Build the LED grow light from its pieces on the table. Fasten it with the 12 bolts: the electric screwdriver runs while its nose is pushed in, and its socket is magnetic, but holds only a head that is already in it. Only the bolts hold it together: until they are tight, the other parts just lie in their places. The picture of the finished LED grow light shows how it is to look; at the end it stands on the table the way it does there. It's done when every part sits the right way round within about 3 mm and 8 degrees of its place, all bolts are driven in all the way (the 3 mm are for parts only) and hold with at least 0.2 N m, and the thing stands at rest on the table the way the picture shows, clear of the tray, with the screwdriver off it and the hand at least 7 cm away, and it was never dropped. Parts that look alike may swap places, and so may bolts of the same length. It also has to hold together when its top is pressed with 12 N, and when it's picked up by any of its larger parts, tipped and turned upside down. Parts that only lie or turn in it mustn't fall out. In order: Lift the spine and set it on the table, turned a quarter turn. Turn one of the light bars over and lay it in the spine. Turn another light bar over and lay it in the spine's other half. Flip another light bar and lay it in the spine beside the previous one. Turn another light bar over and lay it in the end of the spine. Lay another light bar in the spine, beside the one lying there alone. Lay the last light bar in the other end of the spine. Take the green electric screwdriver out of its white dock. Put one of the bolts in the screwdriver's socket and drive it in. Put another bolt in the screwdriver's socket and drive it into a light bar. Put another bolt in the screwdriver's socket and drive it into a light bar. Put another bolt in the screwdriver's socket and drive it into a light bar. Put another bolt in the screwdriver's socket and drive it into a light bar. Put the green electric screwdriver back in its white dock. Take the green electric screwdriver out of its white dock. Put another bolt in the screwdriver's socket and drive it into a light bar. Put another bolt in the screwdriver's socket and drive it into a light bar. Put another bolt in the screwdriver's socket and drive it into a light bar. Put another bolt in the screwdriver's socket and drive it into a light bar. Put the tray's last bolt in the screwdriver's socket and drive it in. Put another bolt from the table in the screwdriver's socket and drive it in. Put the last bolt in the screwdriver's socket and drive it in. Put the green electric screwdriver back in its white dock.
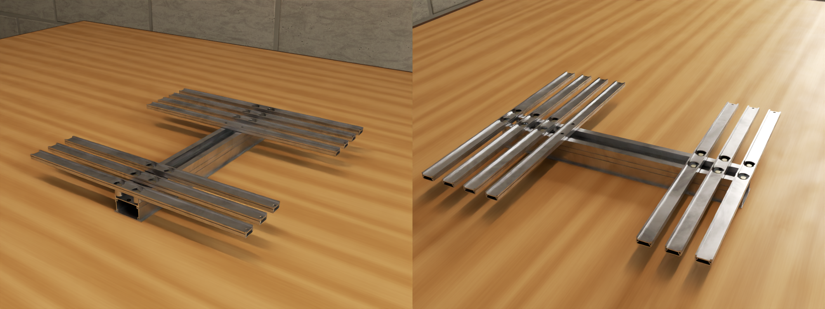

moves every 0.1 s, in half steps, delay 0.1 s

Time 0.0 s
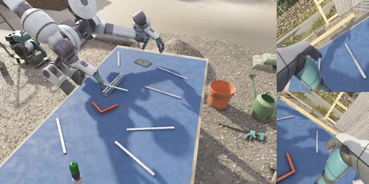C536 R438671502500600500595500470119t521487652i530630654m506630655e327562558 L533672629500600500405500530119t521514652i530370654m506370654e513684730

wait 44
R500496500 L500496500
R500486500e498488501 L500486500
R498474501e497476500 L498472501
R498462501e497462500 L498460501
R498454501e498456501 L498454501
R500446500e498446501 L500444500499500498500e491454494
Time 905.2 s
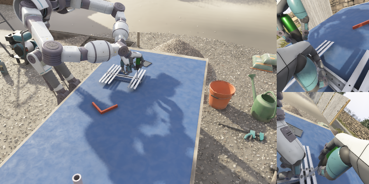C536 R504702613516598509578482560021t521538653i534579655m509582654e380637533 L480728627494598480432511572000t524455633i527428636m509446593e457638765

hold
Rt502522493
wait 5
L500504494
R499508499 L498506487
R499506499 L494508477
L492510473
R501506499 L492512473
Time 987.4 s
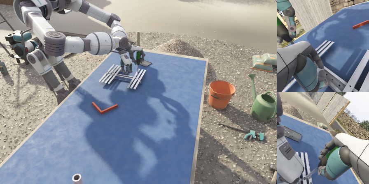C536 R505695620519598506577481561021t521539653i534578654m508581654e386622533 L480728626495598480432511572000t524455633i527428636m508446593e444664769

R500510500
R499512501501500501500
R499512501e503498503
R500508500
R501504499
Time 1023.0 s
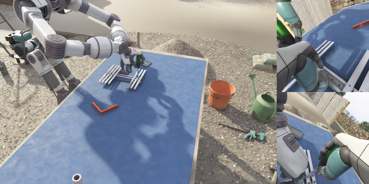C536 R505702621520598506577480561020t521539653i534577655m509581654e386627534 L480728627495598480432511572000t524455633i527428636m508446593e444663769

hold
hold
hold
hold
hold
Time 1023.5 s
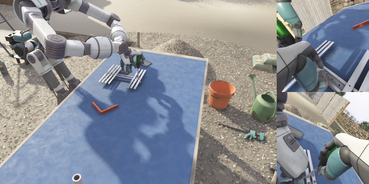C536 R505702621520598506577480561020t521539653i534577655m509581654e386627534 L480728627495598480432511572000t524455633i527428636m508446593e444663769

R500512500
hold
hold
hold
Rt506522493
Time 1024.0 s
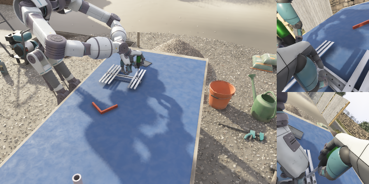C536 R505702621520598507577480561020t517538653i534575654m510583654e387627534 L480728627495598480432511572000t524455633i527428636m508446593e444663769

Rt510522493i498493497m499486494
Rt507522493m499487495
Rt505523493i498490497
Rt505525491i497488496m499486494
Rt505526491m499485494
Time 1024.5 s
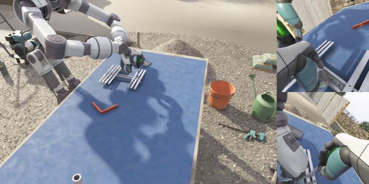C536 R505702620520598506577481561020t521539653i534577654m509582654e386627534 L480728627495598480432511572000t524455633i527428636m508446593e444663769

hold
Ri498487496
hold
hold
Rm500486494
hold
hold
hold
hold
hold
hold
hold
hold
Rt505525491
hold
hold
hold
Rt504526491
Ri497487496
hold
hold
hold
hold
Rt505525492
hold
hold
hold
Ri498488496
hold
hold
Rm500487495
Ri497488496
Rt504524492
hold
hold
Rt504525492
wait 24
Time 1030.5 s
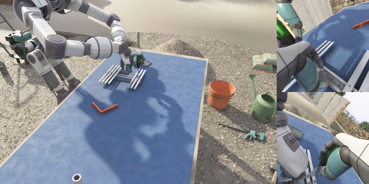C536 R505702620520598506577480561020t521539653i534577654m509582654e386627534 L480728627495598480432511572000t524455633i527428636m508446593e444663769

hold
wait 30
L501506499
R499506501 L501512499
L501518499
R500504500 L503518500
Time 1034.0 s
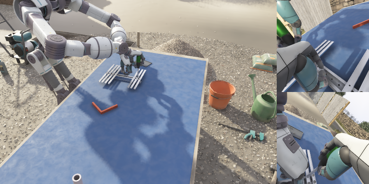C536 R505702621520598506577480561020t521539653i534577654m509582654e386627534 L480730626495598480432511573000t524455633i527428636m508446593e443664769

R499502499 L501516501
R499500499 L500514500
R500500500t504524492 L500510500
R500500500 L500508500
L501508501
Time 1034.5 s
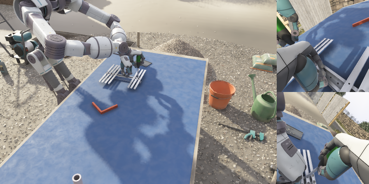C536 R505701620520598506577480561020t521539653i534578654m509582654e386627534 L481732626495598480432511572000t525455632i527428636m508446593e443666769

L501510501
R500500500
R500498500 Lt499501501
hold
R500494500
R503492500t501522492i498489496m500488496 Lt499502502
R503488500t501522492
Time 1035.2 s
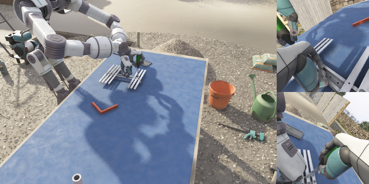C536 R505701620520598506577481561015t523542652i533575654m509581654e386626534 L481732626495598480432511572000t524455632i527428636m508446593e443666768

R501482501t501521493i499490497m499489496 L499504501
R500480500t501520493 L499500501t499502502
R499476499i499491497m500490496 L499496501
R500466500t501518494i498492498 L500490500
R497452503500498500500m500491497e500472494 L500488503
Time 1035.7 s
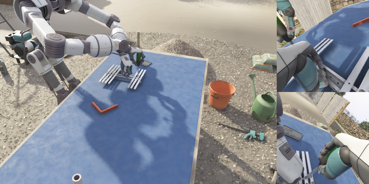C536 R505695620520598506577481561015t522542652i534575654m509581654e386624533 L481732626495598480432511572000t524457634i527428636m508446593e443665769

R494440503500496500500t500516495i498493498 L502488504t500500499
R489424503500492500500 L502482510t500499499
R483416503500488500500t500515495m500492497 L502474513500500503500
R476406505500482500500t501514495i499494497e488454486 L506466520502494504500
R470404505500476503500t501514496i499494498 L509466525503488506500t501501500i500499500
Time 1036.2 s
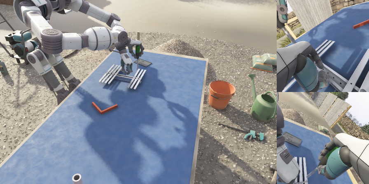C536 R502677621520598508572480567016t522542652i533575654m509581654e384615530 L481726629494598480431510572000t524456634i527428636m508446593e443662771

R469406506501476501500 L512474537504478507500i500498500e500484520
R473418508501478501500t501517495i499493498m500491497 L514484544506470511500t500501500
R480440506501484501500 L517494549509458517500
R486456503499488501500t501516495m500492497 L518504553512450520500
R493476502t501514495i499494498 L520510558513444521500
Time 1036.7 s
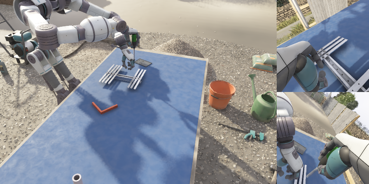C536 R496659623518598511560481578016t522542652i534575654m509581654e381609528 L485722640488598483412497548001t524457634i527426636m508446593e442661776

R497488500501496501500 L522510560515444522500e499502499
L520510560515442522500
R500500500500500500500 L521510559515442522500
Rt501515495 L520512558515442522500e504502490
Rt501516495 L521510559515444522500
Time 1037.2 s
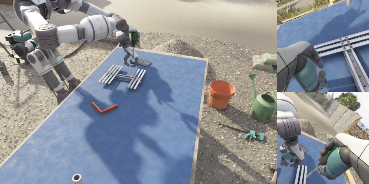C536 R495658623517598511559481579016t522542652i534575654m509581654e382609528 L489725655476596484403476499001t524457634i527426636m508446593e441663775

L520510560516444521500
L518512559515442520500
L518510559514442514500
L518508559516442510500e503502489
L515508559518442504500
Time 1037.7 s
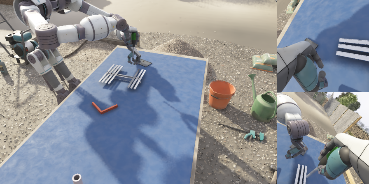C536 R495658623517598511559481579016t522542652i534575654m509581654e382609528 L495727672472594481423466446001t524457634i527426636m508446593e441664774

L515508559520440500500
L513512559521442495500
L514510558521442492500e503508486
L514510558521442493500e514488488
L512508556521440493500e528464491
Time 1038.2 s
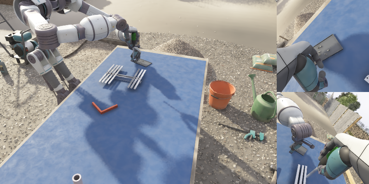C536 R495658623517598511559481579016t522542652i534575654m509581654e382609528 L499729687486598485460480410001t524457634i527426636m508446593e442665772

L514508558521440493500e535450489
L517508558521440493500e527464487
L518510559520442494500e519474483
L517510555520444494500e524468481
L515508548518450495500e527460484
